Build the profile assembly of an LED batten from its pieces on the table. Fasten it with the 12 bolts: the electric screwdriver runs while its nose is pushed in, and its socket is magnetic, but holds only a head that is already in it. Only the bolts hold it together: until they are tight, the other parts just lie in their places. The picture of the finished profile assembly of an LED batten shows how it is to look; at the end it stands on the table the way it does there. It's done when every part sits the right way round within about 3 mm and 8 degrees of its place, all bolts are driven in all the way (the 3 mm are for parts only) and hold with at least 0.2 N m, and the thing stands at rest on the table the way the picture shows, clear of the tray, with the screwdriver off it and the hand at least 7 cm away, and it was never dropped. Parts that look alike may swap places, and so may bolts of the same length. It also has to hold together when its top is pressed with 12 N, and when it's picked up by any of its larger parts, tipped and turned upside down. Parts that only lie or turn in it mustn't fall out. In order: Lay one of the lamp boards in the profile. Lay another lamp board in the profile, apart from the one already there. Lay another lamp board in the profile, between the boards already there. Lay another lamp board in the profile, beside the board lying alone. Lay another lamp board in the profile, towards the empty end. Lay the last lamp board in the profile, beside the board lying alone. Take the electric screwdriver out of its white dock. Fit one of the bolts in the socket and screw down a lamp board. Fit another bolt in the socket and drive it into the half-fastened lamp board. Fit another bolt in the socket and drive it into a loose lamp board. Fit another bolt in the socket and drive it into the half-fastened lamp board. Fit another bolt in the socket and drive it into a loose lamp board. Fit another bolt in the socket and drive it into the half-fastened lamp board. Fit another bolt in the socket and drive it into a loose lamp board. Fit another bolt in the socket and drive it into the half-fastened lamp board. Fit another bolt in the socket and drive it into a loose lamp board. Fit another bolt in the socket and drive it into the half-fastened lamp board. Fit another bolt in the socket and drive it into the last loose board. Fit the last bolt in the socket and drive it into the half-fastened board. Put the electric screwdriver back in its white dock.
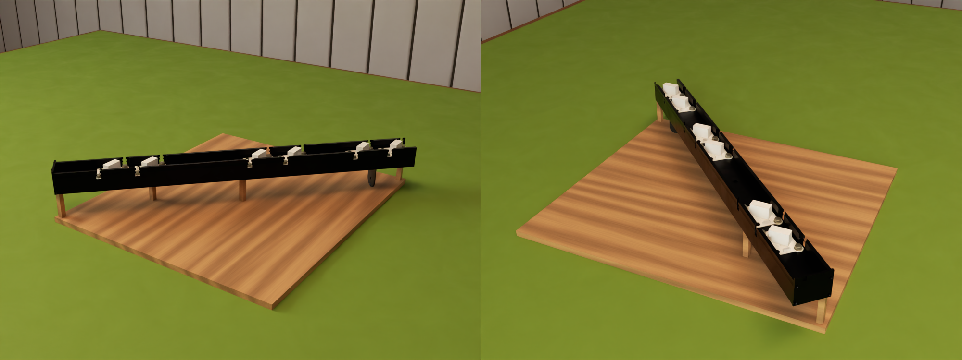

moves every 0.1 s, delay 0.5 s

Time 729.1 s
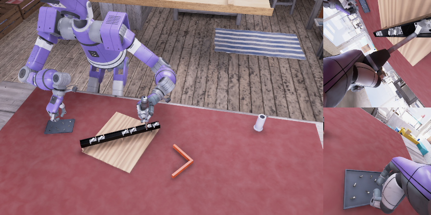C544 R364758495501600501451501413003t518534607i518561608m507543574r490540566e312730552 L482725457500519402599484497000t537435602i519465571m505465570r491469566e500730572

hold
hold
Lr499488484
hold
hold
Li503493483
Lt497494497
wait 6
Lr498488484
Li502492483
hold
hold
L500500500
L499503499500501499500
L499504499500502499500r499488484
hold
L500503498
L500503499499500500500t498493496
hold
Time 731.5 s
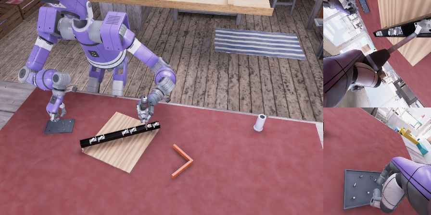C544 R364758495502600501451501413003t518534607i518561608m507543574r490540566e312730552 L482725457499519402599484496000t536435602i520465571m505465570r491469566e500730572

hold
Lr500488484
L500503499
hold
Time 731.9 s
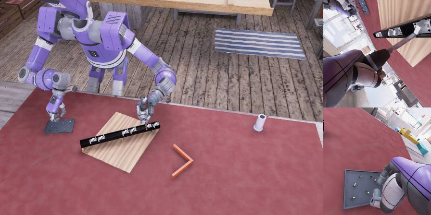C544 R364758495502600501451501413003t518534607i518561608m507543574r490540566e312730552 L482725457498520402598484495000t536435602i520465571m505465570r491469566e500730571

hold
hold
hold
hold
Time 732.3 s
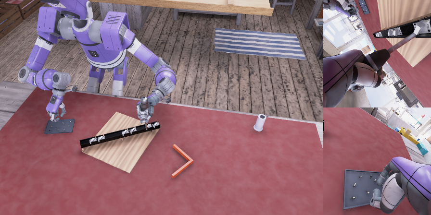C544 R364758495502600501451501413003t518534607i518561608m507543574r490540566e312730552 L482725457498520402598484495000t537435602i520465571m505465570r491469566e500730571

hold
hold
Lt497493496r499488484e487514496
Re498497498
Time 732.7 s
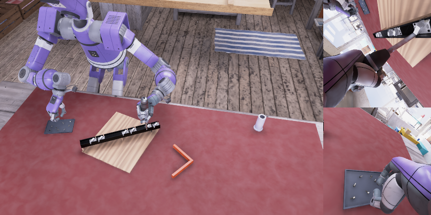C544 R364758495502600501451501413003t518534607i518561608m507543574r490540566e312730552 L482726457498520402598484495000t537435602i520465571m505465570r491469566e500730571

R500502499500501500500 L500503499
R501504499500502500500
R502506499501502500500
R502506499500502500500
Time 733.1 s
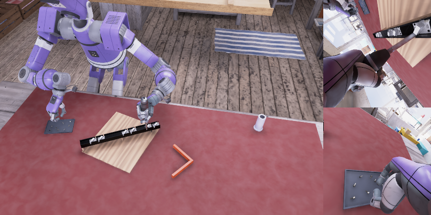C544 R364758495502600501451501413003t518534607i518561608m507543574r490540566e312730552 L482726457498520402598483495000t537435602i520465571m505465570r491469566e500730571

R502506499500502500500 L500503499
R502505499500502500500
R501505498500502500500
R501506498500502500500
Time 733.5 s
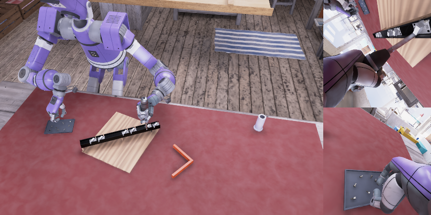C544 R364759495502600501450502414003t518534607i518561608m507543574r490540566e312730552 L482726457498520402598483495000t537435602i520465571m505465570r491469566e498733570

R502506499500502500500 L500503499
R502506500500502500500
R502506500500502500500
R501506500500502500500
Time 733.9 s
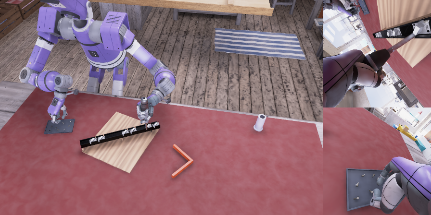C544 R365762494502600501447502415003t518534607i518561608m507543574r490540566e314731552 L482726457498520402598483495000t537435602i520465571m505465570r491469566e498733570

R501506499 L500503499
R500506499500501500500 Lr498488484
R500506500
R500504500
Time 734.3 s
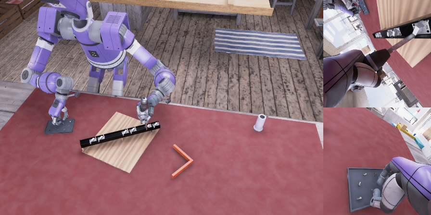C544 R366764494502600501444502417003t518534607i518561608m507543574r490540566e315732552 L482726457498520402598483495000t537435602i520465571m505465570r491469566e497733570

R500503499
R501503499
R501502500
R500502500 Lr499488484
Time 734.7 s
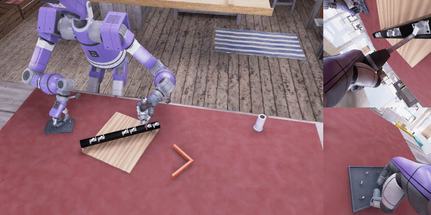C544 R366767494502600501443502418003t518534607i518561608m507543574r490540566e316733553 L482726457498520402598483495000t537435602i520465571m505465570r491469566e497733570

R500503500
R500503500
R500503500
R500500500
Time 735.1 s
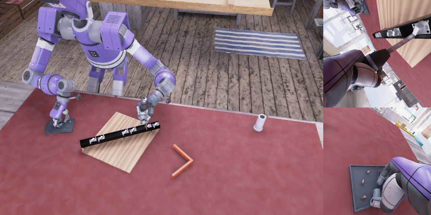C544 R366768494502600501443502418003t518534607i518561608m507543574r490540566e316734553 L481726457498520402598483495000t537435602i520465571m505465570r491469566e497733570

hold
Lr500488484
hold
hold
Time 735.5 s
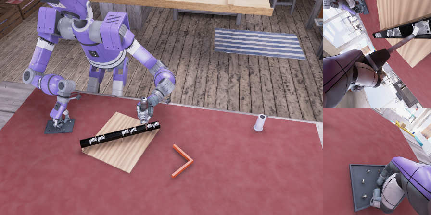C544 R366769494502600501443502418003t518534607i518560607m507543574r490540566e316734553 L481726457498520402598483495000t537435602i520465571m505465570r491469566e497733570

hold
Rt500499500
Rt500504500i500495501
R500500499
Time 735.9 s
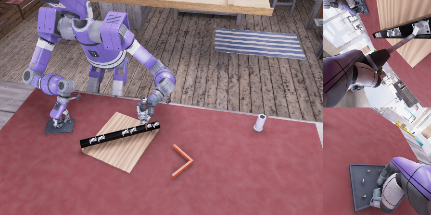C544 R366769494502600501443502418003t518534607i518561608m507543574r490540566e316734553 L481726457498520402598483495000t537435602i520465571m505465570r491469566e497733570

Ri501495500
Rt500502500i501494500 Lr499488484
hold
Rt500502500i500497500
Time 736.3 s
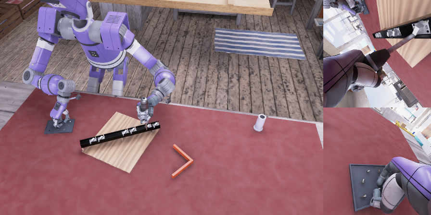C544 R366769494502600501443502418003t518533607i518560608m507543574r490540566e316734553 L481726457498520402598483495000t537435602i520465571m505465570r491469566e497733570

Rt500504500
hold
Rt500501499i500498499 Li501492484
Rt500502497i501495497m500500498r500500498
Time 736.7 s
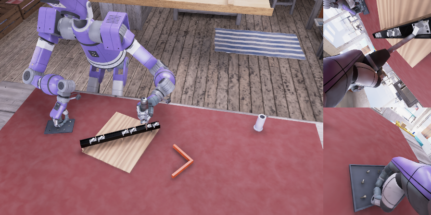C544 R366769494502600501443502418000t518538607i519553608m507543574r490540566e316734553 L481726457498520402598483495000t537435602i520465571m505465570r491469566e497733570

R500499499t500503497m500500497r500500497
R500497500i501495497m500500497
R501494500m500500497r500500497
R500493500m500500497r500500497 Li502492484
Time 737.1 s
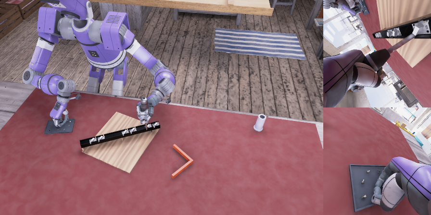C544 R366769494502600501443502418000t518540607i519552609m507543574r490540566e316734553 L482726457498520402598483495000t537435602i520465571m505465570r491469566e497733570

R499489501m500500497
R497485502m500500497r500500497
R496483502m500500497r500501498
R497483501m500500497r500501498
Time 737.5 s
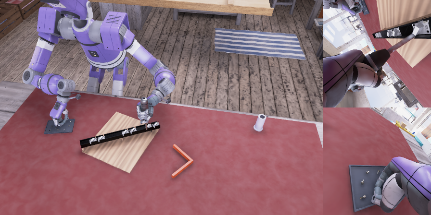C544 R366768494502600501443502418000t518539606i519551608m507543571r490540563e316734553 L481726457498520402598483495000t536435602i519465571m505465570r491469566e497733570

R498488501m500501498r500501499
Rr500501499 Lt497493495r498488484
hold
hold
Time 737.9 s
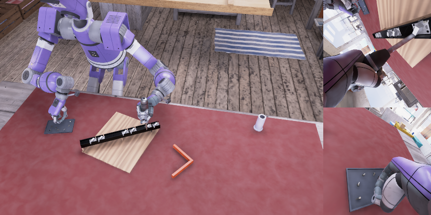C544 R365762495502600501443502418000t518539606i519551608m507544567r490541559e316733552 L481726457498520402598483495000t536435602i519464571m505465570r491469566e497733570

hold
hold
Li503493483r499488484
Lt497493497
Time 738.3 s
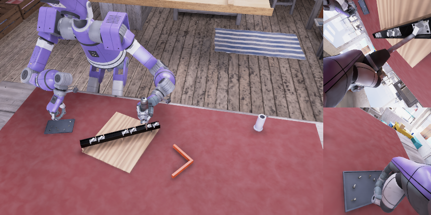C544 R364758495502600501443502418000t518539606i519551608m507544565r490542558e315731551 L481726457498520402598483495000t536435602i519465571m505465570r491469566e497733570

hold
hold
hold
Lr500488484
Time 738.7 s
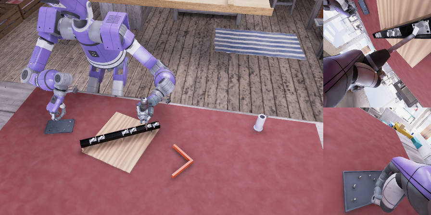C544 R364758495502600501443502418000t518539606i519551608m507545565r490542557e315731551 L481726457498520402598483495000t536434601i519465571m505465570r491469566e497733570

Lm500492487
R500499500501497501500 L500501500t498493495
R501497499501492502500 L500498502
R502494499501484503500 L495497505496500496500
